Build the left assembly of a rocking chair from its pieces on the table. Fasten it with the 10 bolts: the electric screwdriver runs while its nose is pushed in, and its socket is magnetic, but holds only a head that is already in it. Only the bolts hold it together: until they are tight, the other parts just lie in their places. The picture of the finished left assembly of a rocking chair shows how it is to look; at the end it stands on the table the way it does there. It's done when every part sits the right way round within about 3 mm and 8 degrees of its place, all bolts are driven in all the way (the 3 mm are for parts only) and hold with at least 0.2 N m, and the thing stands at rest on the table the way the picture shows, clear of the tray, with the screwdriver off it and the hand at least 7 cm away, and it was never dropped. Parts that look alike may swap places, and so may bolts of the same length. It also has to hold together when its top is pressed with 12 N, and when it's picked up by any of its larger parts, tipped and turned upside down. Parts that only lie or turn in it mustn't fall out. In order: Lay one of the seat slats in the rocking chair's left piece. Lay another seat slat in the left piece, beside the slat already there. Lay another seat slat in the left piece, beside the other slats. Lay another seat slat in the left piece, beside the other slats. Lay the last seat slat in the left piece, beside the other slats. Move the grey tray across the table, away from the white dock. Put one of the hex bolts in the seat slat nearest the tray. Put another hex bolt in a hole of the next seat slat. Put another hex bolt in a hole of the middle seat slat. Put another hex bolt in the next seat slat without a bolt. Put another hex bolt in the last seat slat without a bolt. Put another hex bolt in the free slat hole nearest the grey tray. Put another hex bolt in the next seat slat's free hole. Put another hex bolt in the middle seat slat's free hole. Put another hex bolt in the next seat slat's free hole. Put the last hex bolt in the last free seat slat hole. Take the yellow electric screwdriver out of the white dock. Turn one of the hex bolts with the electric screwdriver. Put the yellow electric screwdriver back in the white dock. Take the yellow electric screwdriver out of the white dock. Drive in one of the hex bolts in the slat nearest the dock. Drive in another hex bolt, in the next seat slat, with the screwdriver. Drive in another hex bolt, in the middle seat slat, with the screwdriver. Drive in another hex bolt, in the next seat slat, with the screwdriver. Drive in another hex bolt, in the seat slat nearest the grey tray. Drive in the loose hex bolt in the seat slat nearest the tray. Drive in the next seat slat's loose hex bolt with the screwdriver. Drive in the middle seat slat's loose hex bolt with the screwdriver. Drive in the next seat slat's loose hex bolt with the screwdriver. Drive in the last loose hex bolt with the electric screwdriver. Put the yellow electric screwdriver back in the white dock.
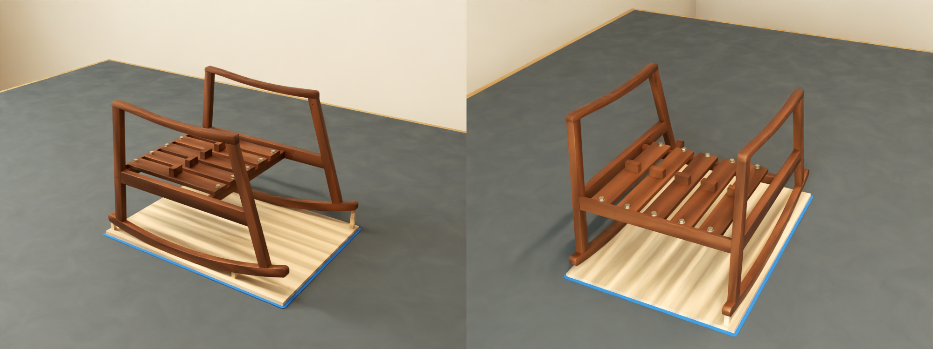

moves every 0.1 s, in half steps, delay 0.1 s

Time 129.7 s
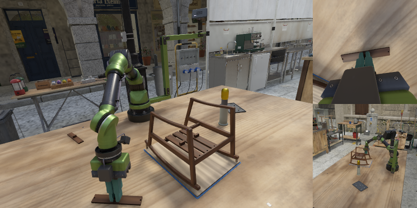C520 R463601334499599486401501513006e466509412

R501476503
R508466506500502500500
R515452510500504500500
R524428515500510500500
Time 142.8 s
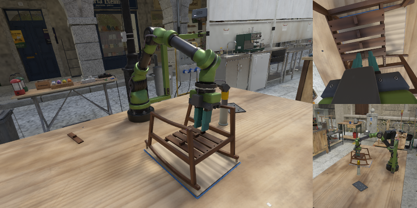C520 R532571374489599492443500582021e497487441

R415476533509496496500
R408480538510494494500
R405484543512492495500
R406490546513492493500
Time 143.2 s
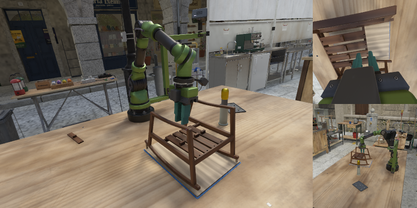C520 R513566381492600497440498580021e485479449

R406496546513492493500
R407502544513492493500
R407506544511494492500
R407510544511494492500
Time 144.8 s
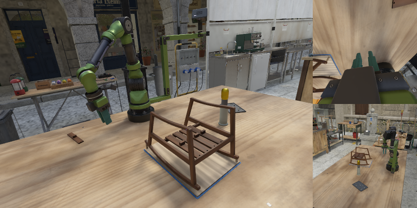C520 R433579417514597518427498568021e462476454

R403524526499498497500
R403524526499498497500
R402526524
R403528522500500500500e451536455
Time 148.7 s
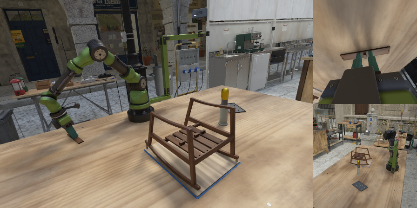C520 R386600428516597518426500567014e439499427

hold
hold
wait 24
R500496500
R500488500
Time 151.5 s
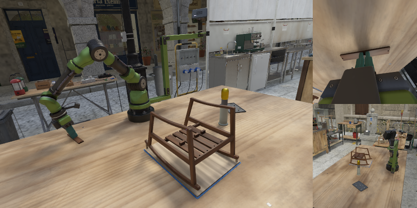C520 R386600428516597518426500567006e439499427

R504482500
R516482495
R535482489
R560476484501500498500
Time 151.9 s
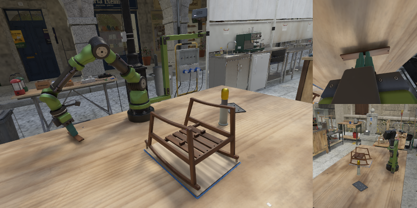C520 R390596427516597518426500567006e443495428

R580470481502500496500
R592466478501500494500
R598464476501500494500
R599464475501502494500
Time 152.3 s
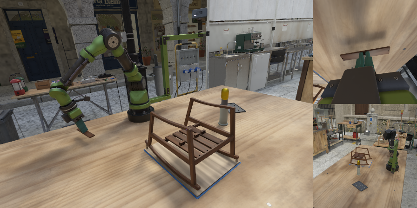C520 R409589422519597518426502567006e456486434

R599466475502502492500
R601466474502502492500
R602466472501502494500
R602466469501502494500
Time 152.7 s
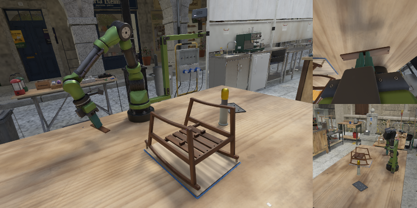C520 R431582416523596518427505568006e467479443

R601468471501502494500
R598470472500504496500
R598470472
R599468470501504498500
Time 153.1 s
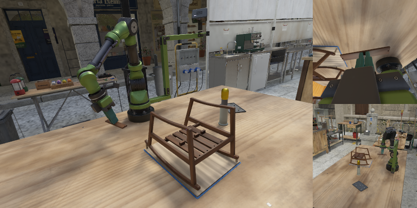C520 R453575410526595518429506570006e472475453

R602468469501504498500
R602472469501504498500
R601476471501506498500
R599476470500506500500
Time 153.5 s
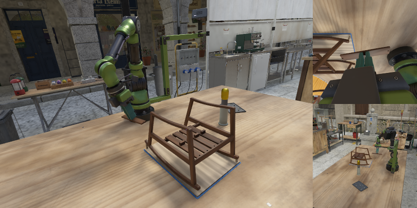C520 R475569403527595518431506572006e476474458

R597476469499506502500
R596480467499506502500
R598484467501506503500
R597490465501508503500e546514481
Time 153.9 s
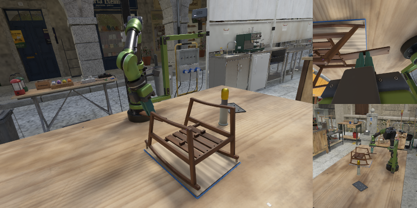C520 R496564396526595517434504575006e481475456

R598494463500508504500
R599498461500508504500
R598502463499508506500
R598506463497508505500
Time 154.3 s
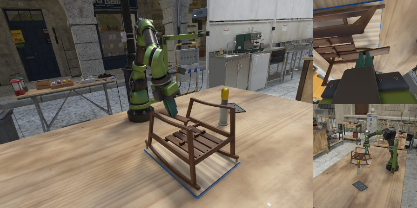C520 R518563388523596516439501579006e493480450

R595512464497508505500
R589520463498506504500
R577524464499504502500
R558522471
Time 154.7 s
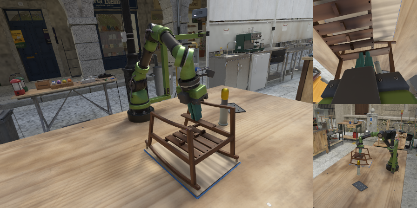C520 R537567380520597515443499582006e504489443

R537520481
R519516490
R507512495
R502510496
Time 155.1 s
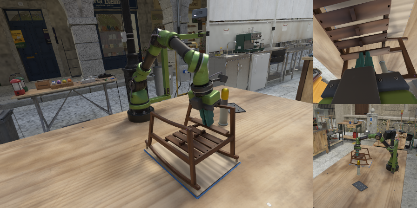C520 R543571378520597514443500582006e508493440

R501508498
R500508500
hold
hold
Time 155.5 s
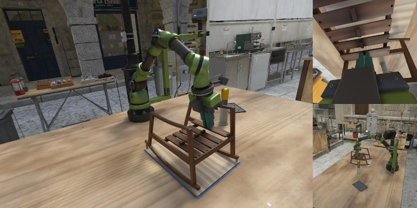C520 R543572377520597514443500582006e508494440

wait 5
R500502500
hold
hold
hold
hold
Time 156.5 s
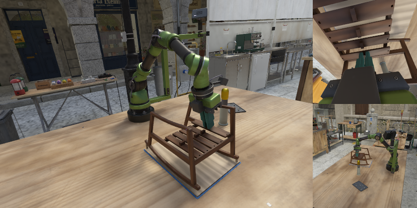C520 R543573377520597514443500582006e508494440

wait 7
R500502500
R501508498499502502500
R502510496
R502508496
R501506498
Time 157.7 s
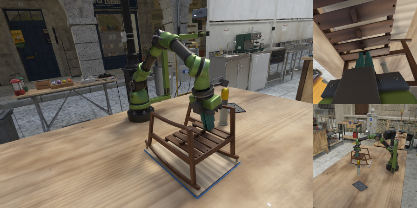C520 R543574377520597514443500583006e509494439

R500506500
R500506500
R500504500
R500504500
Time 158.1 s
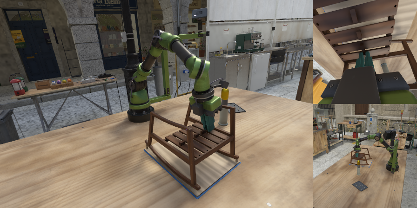C520 R543575377520597514443500582006e509495439

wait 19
R500504500500500500515
hold
hold
hold
hold
hold
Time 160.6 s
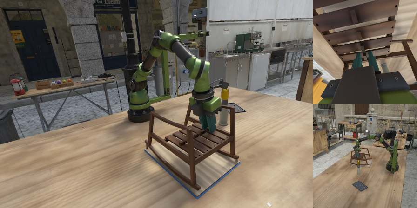C520 R543576377520597514443500582021e509495439

hold
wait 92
R500494500
R501484498
R496472498
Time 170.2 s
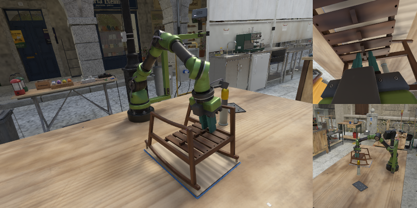C520 R543575377520597514443500582021e509494439

R489460499
R482444504500498500500
R475424514
R479414527495496502500
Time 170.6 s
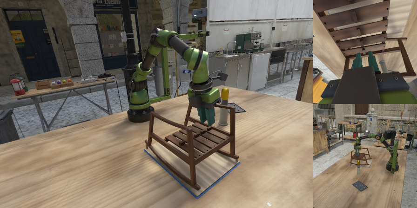C520 R540564378520597514443500582021e504490442

R491414543492492503500
R511424557489488503535
R530444572487484504500
R544464579485482503500
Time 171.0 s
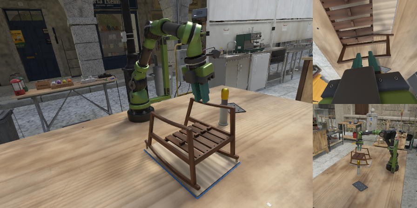C520 R540547388518598508437505578022e498480456

R553480580487480504500
R560490580486480506500
R564500581487480507500
R566506577488480505500
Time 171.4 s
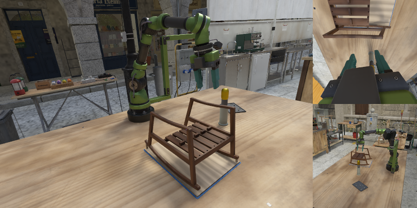C520 R552543405513599499426511567056e495477466

R566512577491480504500
R564518576493480505500
R565524574493480505500
R565526574493480505500e526510507
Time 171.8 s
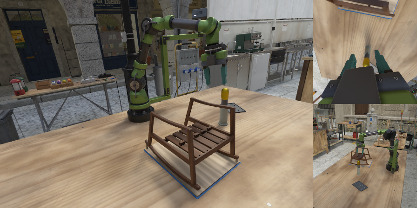C520 R567546422510599494417511554056e499478471

R563526573495480506500
R562528571497480505500e537518499
R562534572498478504500
R561538570500478504500e544524498
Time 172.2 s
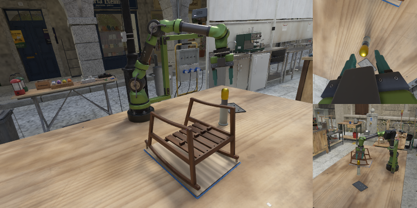C520 R581552438506599491409509540056e507481471

R562542572500478504500
R560546572500478504500e552536495
R557548572502478505500
R554550566504478505500e553544498
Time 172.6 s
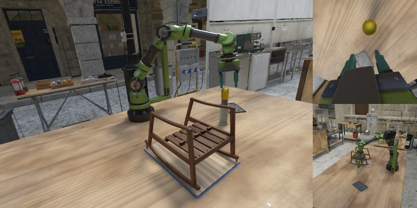C520 R594562454504600492403506524056e518489471

R553556568504476505500
R551560567505478503500e553554503
R545566569507480504500e549558496
R539572559506482501500
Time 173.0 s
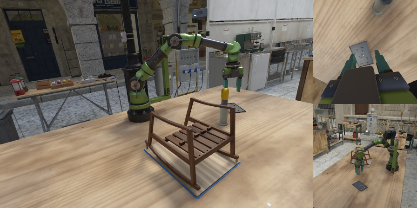C520 R605574469501600496400501508056e530501471

R534580551504486500500
R525578542504490500500e534554500
R515564528503494499500
R508546511
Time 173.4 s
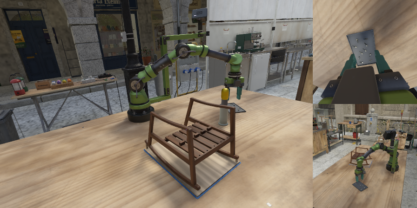C520 R611591479500600500400500498056e538513472

R503532508
R501522503502500501500
R500516500
R499510497
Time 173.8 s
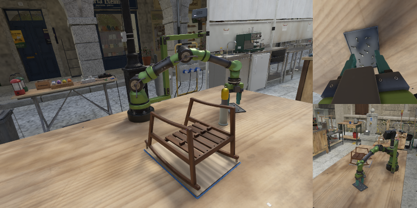C520 R612597480500600500400500498056e539515472

R499508497
R500508500
hold
hold
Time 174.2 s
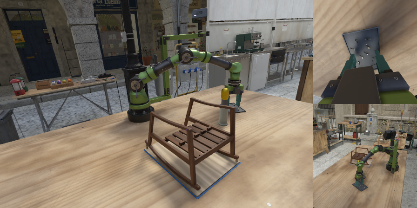C520 R612599480500600500400500498056e539516472

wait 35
R500502500
R500506500
R500510500
R500510500
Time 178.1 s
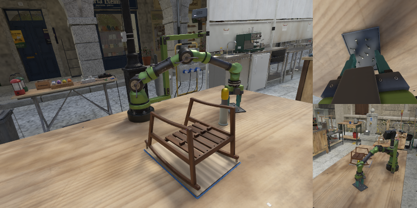C520 R612600480500600500400500498056e540516472

R500508500
R500508500
R500506500498498499527
R499504502
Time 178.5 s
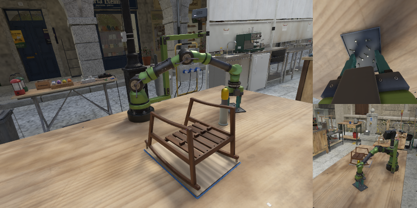C520 R612602480500600500400500497056e540517472

R499502502500500500500
R500502500
R501502498
hold
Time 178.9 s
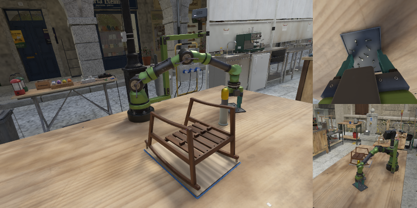C520 R612602480500600500400500497071e540517472

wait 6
R501500498
R501498498
R501494498
R501490498
R501486498
R500482500
hold
hold
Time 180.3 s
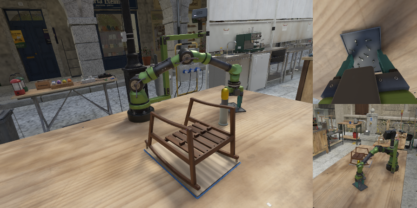C520 R612601480500600500400500497071e540516472

R502494501
hold
hold
hold
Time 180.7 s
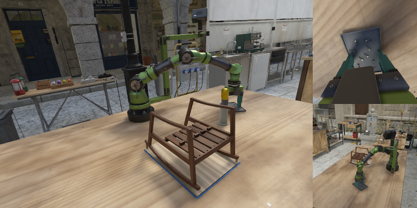C520 R612601480500600500400500497071e540516472

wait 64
R496492498
R493486496
R480478487
R459470474
R438466463500498500500e451430463
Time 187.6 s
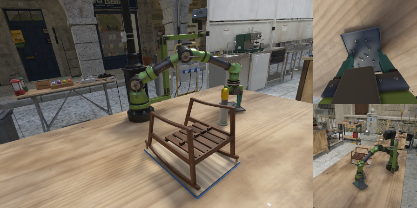C520 R609598478500600500400500497071e536510470

R423464458500494500500
R415466456500492500500
R409466458500492500500
R407468458502490501500
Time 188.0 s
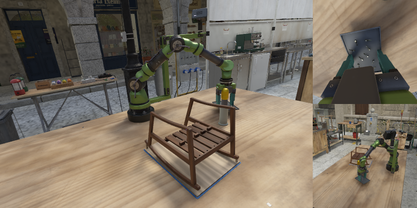C520 R592592469501600500400501493071e522494463

R405472457501490503500
R404476455499490502500
R404476455499490502500
R405478457500490500500
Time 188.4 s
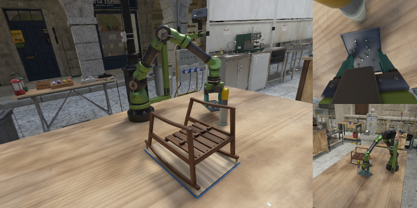C520 R571587460501600500401501485071e506483461

R406480460502490501500
R406482460501490503500
R407486458499492502500
R406490456499492502500
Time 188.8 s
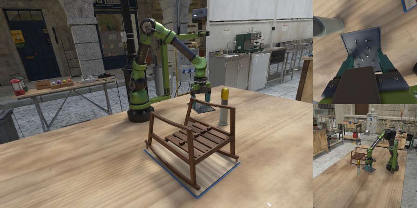C520 R550584451501600500403500478071e490475464

R403492452499492502500
R402492449500494500500
R401492451502494501500
R403490452502494501500
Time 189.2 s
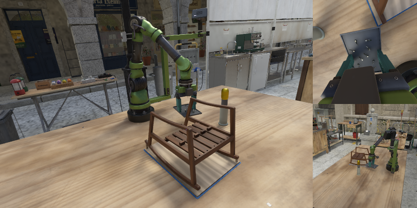C520 R529583440501600500404501472071e478472470

R404492450499494502500
R405494449499496502500
R409498450500496500500
R410500447500496500500
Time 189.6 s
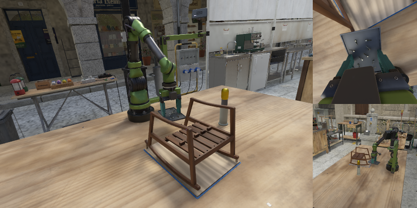C520 R508583430501600500405500468071e472471474

R411500441499496502500
R411500438501496503500
R411500436
R415500433500498500500
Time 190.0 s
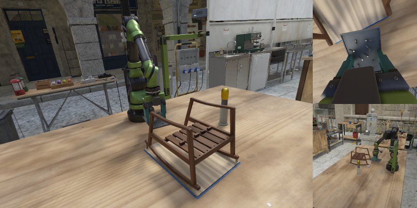C520 R489584418500600500406500465071e472472469

R418502433
R421504432499498502500
R422502428
R425504423
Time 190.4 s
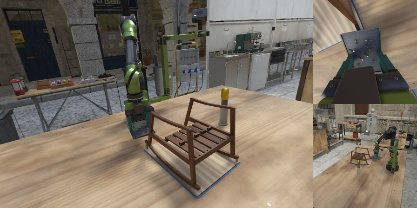C520 R471585404500600500407500464071e471474458

R430506418
R435512417
R440520417
R448530421
